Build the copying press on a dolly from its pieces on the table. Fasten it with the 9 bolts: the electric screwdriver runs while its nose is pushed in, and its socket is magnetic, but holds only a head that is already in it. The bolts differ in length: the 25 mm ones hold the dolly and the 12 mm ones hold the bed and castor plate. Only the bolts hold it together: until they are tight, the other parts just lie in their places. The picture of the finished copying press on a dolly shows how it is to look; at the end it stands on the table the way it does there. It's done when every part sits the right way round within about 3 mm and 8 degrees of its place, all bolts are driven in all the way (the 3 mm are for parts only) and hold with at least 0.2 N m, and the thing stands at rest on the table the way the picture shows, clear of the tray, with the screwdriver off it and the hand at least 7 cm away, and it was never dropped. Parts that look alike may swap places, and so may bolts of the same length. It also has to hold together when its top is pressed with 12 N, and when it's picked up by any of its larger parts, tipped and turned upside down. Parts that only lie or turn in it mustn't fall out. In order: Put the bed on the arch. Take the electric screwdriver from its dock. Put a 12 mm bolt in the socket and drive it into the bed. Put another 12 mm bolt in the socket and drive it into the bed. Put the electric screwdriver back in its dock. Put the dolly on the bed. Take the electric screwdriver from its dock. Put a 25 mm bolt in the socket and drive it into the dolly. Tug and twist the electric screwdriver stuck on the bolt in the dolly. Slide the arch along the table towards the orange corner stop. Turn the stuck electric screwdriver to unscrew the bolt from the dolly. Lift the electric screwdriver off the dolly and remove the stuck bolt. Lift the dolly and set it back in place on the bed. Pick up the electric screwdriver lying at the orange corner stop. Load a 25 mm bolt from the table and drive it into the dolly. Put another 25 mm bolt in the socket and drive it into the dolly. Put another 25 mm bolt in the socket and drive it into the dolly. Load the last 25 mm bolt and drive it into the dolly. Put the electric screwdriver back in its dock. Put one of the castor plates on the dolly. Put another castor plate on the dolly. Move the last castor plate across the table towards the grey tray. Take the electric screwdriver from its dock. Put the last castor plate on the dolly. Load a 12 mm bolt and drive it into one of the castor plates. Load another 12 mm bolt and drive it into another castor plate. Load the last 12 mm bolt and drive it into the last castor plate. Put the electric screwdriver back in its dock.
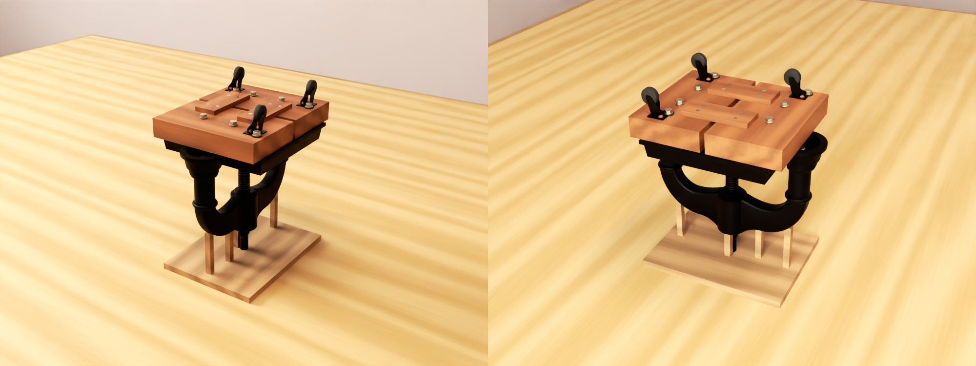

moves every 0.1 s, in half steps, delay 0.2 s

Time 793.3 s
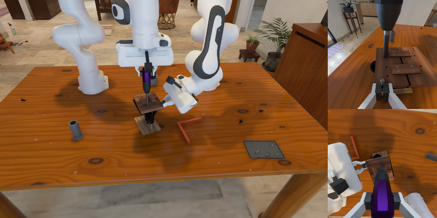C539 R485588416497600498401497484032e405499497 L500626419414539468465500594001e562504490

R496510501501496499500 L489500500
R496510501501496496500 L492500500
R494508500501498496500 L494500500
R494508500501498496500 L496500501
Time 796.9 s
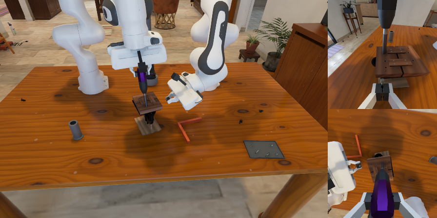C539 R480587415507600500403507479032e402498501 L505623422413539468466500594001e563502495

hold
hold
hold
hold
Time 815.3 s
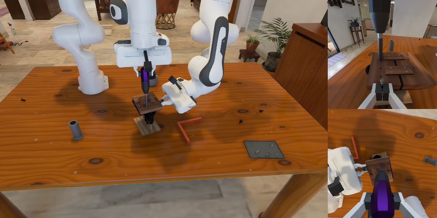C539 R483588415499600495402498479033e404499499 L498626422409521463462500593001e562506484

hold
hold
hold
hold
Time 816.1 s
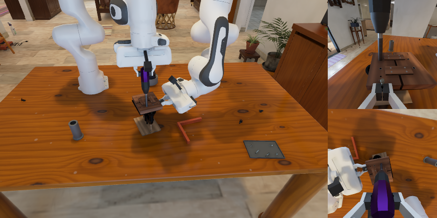C539 R483588415498600495402497480033e404499499 L498626422409521463462500593001e562506484

hold
hold
hold
hold
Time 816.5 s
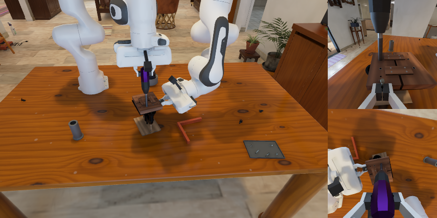C539 R483588415498600495402497480033e404499499 L498626422409521463462500593001e562506484

hold
hold
hold
hold
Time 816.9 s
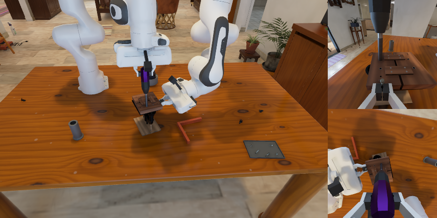C539 R483588415498600495402497480033e404499499 L498626422409521463462500593001e562506484

hold
hold
R503506503
hold
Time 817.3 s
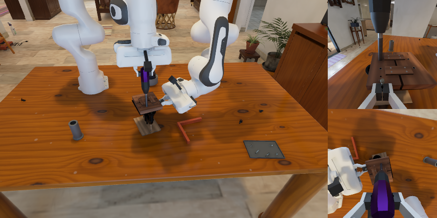C539 R483588415498600495402497480033e404499499 L498626422409521463462500593001e562506484

R503508503499500507500
R504508504499500510500 L486502494
R504508504
R504508504497500511500 L484502496
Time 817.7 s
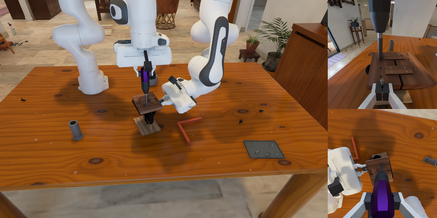C539 R483588415498600495402497480033e404499499 L498626422409521463462500593001e562506484

R504508504 L483502494
R506508506497498511500 L483502494
R507508507 L482502493
R507510507
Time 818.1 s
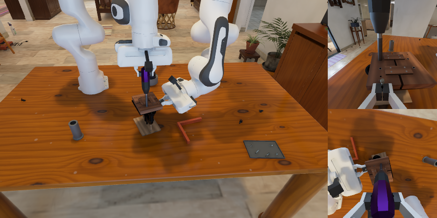C539 R484588415497600494402496480033e404499498 L498626422410521463462500593001e562506484

hold
R506510506499500510500
hold
hold
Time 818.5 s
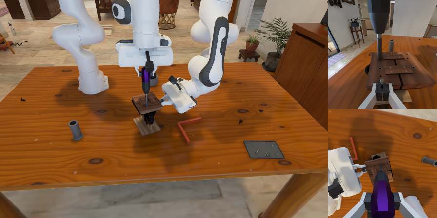C539 R484588415495600494402494480033e405499498 L498626422410521463462500593001e562506484

hold
hold
hold
hold
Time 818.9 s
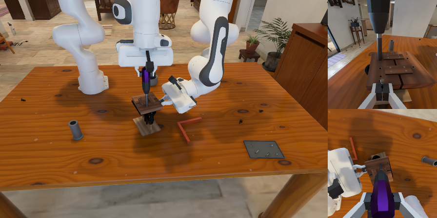C539 R484588415495600494402494480033e405499498 L498626422410521463462500592001e562506484

hold
hold
hold
hold
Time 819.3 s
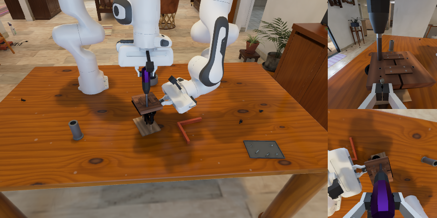C539 R484588415495600493402493480033e405499498 L498626422410521463462500592001e562506484

hold
hold
hold
hold
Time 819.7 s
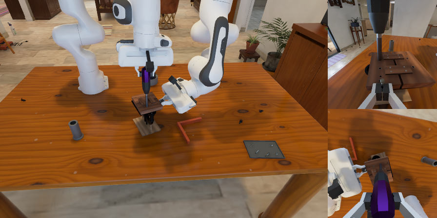C539 R484588415495600493402493480033e405499498 L498626422410521463462500592001e562506484

hold
hold
hold
hold
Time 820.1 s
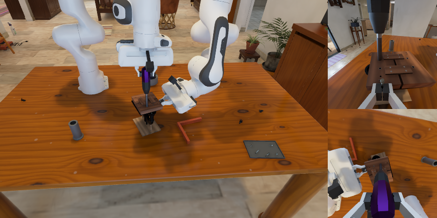C539 R484588415495600493402493480033e405499498 L498626422410521463462500592001e562506484

hold
hold
hold
hold
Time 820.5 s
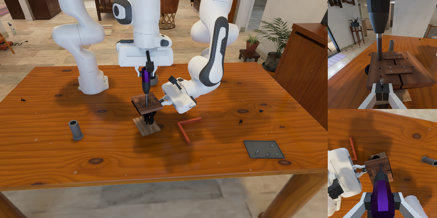C539 R484588415494600493402493480033e405499497 L498626422410521463462500592001e562506484

hold
hold
hold
hold
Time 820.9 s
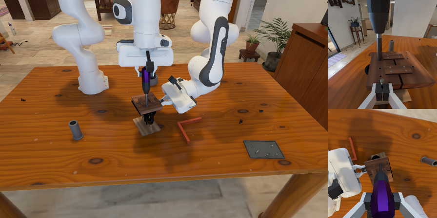C539 R484588415494600493402493480033e405499497 L498626422410521463462500592001e562506484

hold
hold
hold
hold
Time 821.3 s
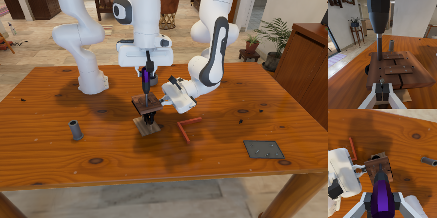C539 R484588415494600493402493480033e405499498 L498626422410521463462500592001e562506484

hold
hold
hold
hold
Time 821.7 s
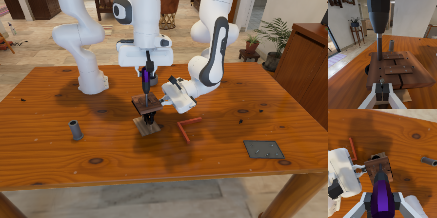C539 R484588415494600493402493480033e405499497 L498626422410521463462500592001e562506484

hold
hold
hold
hold
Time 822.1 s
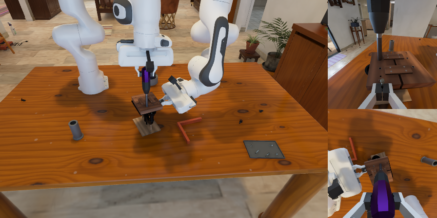C539 R484588415494600493402493480033e405499497 L498626422410521463462500592001e562506484

hold
hold
hold
hold
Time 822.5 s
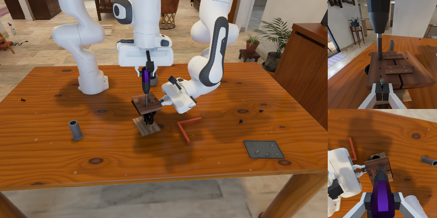C539 R484588415494600493402493480033e405499497 L498626422410521463462500592001e562506484

hold
hold
hold
hold
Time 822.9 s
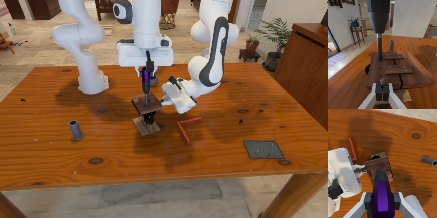C539 R484588415494600493402493480033e405499497 L498626422410521463462500592001e562506484

hold
hold
hold
hold
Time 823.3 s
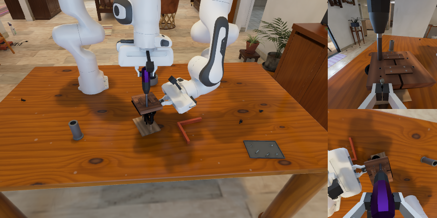C539 R484588415494600493402493480033e405499497 L498626422410521463462500592001e562506484

hold
hold
R504508507
R503508506500498503500
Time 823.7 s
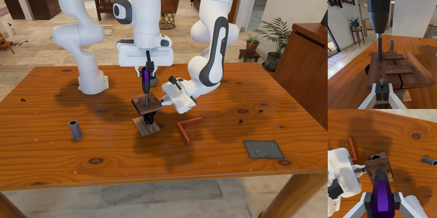C539 R484588415494600493402493480033e405499497 L498626422410521463462500592001e562506484

R500508506501498501500 L486500494
R499506504503498500500 L487500496
R497504503503496497500 L490500499
R494504500504496496500 L494500500
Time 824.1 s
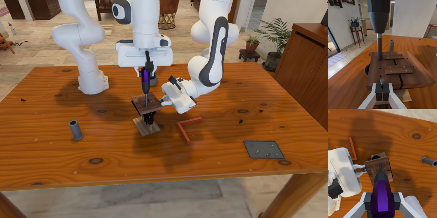C539 R484588415495600493402494479033e405499498 L498626422410521463462500592001e562506484

R496504499506498494500 L497500500
R494504497506498494500 L500500500
R491502497504498493500 L504500501
R491502497504498493500 L506500503
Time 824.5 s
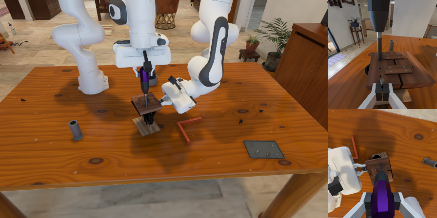C539 R483588414499600495403498477032e404499499 L498626422409521463462500593001e562506484

R493500496504498493500 L506500503
R493498496504498493500 L506500503
R491496494504498493500 L509500503
R494494494504498493500 L509498503
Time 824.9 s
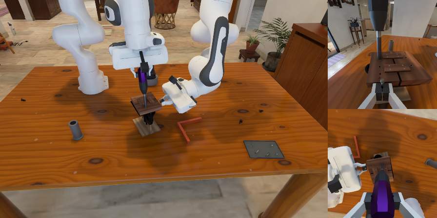C539 R481587413506600498403505475032e403499500 L499626422409521463463500593001e562506484

R494492494504498493500 L509498503
R497490497 L511498506
R500488500 L517496508
R500484500 L520496508
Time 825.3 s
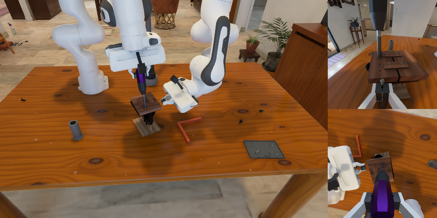C539 R479588413509600500404509474032e402498500 L500626423409521463463500593001e563506485

R500482497 L518496507
R500482497 L513496504
L509498503
hold
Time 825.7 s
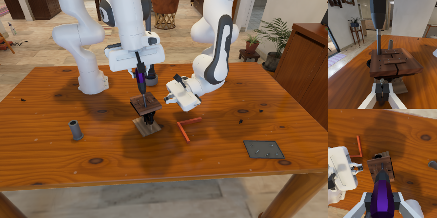C539 R479587412510600499404509474032e402498501 L504625425409521463463500593001e564504487

R500488500
hold
R500490500
hold
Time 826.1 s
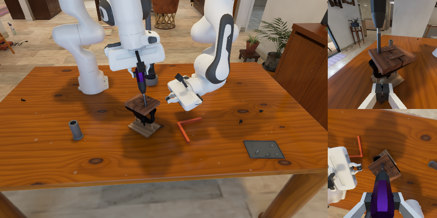C539 R479586412511599501404511474032e402498501 L505625425409521463462500593001e564504488

hold
hold
hold
hold
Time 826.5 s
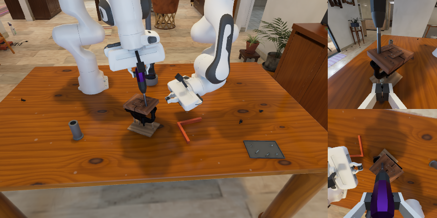C539 R479586412511599501404510474032e402498501 L505625425409521463463500593001e564504488

hold
hold
hold
hold
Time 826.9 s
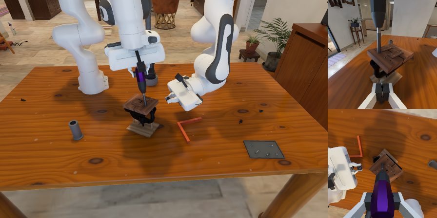C539 R479586412510600500404510474032e402498501 L505625425409521463463500593001e564504488

hold
hold
hold
hold
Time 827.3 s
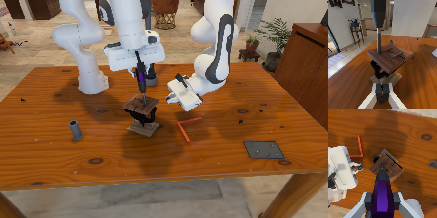C539 R479586412510599501404510474032e402498501 L505625425409521463463500593001e564504488

hold
hold
hold
hold
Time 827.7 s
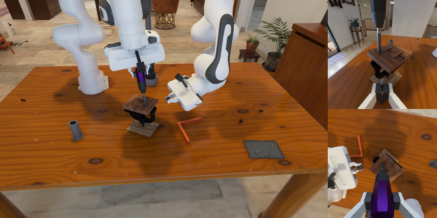C539 R479586412510599501404510474032e402498501 L505625425409521463463500593001e564504488

hold
hold
hold
hold
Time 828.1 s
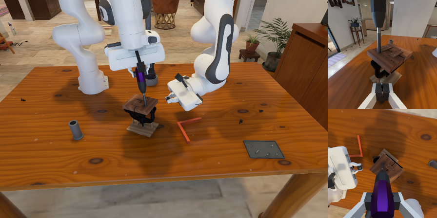C539 R479586413510599501404510474032e402498501 L505625425409521463463500593001e564504488

hold
hold
hold
hold
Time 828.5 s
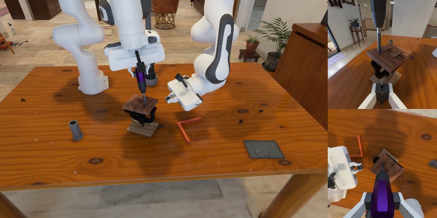C539 R479586412510599501404510474032e402498501 L505625425409521463463500593001e564504488

hold
hold
hold
hold
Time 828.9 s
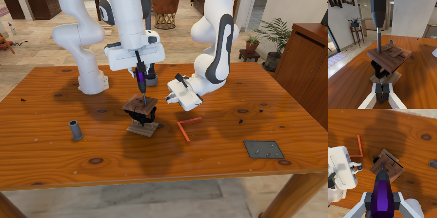C539 R479586412510599501404510474032e402498501 L505625425409521463463500593001e564504488

hold
hold
hold
hold
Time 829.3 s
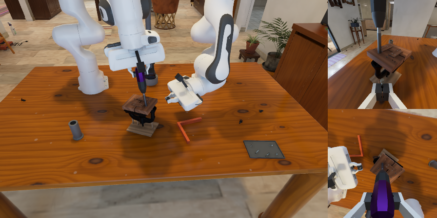C539 R479586412510599501404510474032e402498501 L505625425409521463463500593001e564504488

hold
hold
hold
hold
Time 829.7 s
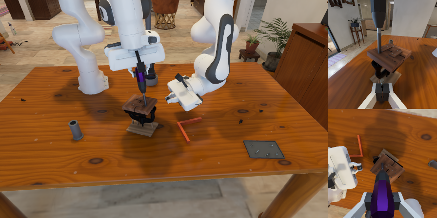C539 R479586412510600501404510474032e402498501 L505625425409521463463500593001e564504488

hold
hold
hold
hold
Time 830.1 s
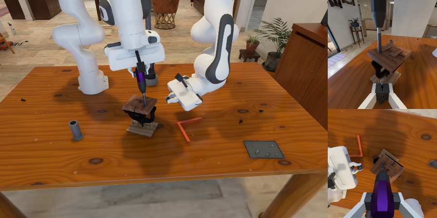C539 R479586413510599501404510474032e402498501 L505625425409521463463500593001e564504488

hold
hold
hold
hold
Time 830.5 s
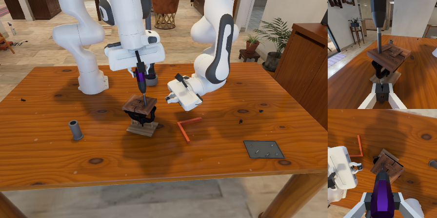C539 R479586412510599501404510474032e402498501 L505625425409521463463500593001e564504488

hold
hold
hold
hold
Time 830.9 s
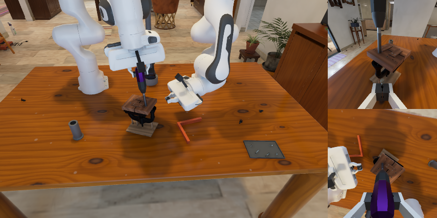C539 R479586412510600501404510474032e402498501 L505625425409521463463500593001e564504488

hold
hold
hold
hold
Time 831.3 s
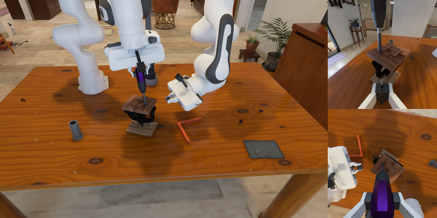C539 R479586412510600501404510474032e402498501 L505625425409521463463500593001e564504488

hold
hold
hold
hold
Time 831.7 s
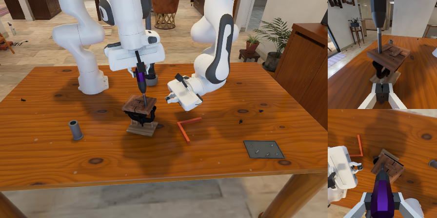C539 R479586412510599501404510474032e402498501 L505625425409521463463500593001e564504488

hold
hold
hold
hold
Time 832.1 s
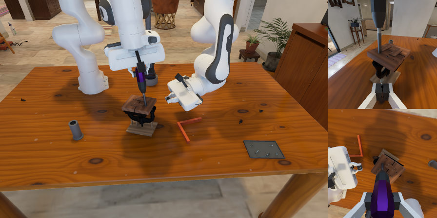C539 R479586412510599501404510474032e402498501 L505625425409521463463500593001e564504488

hold
hold
hold
hold
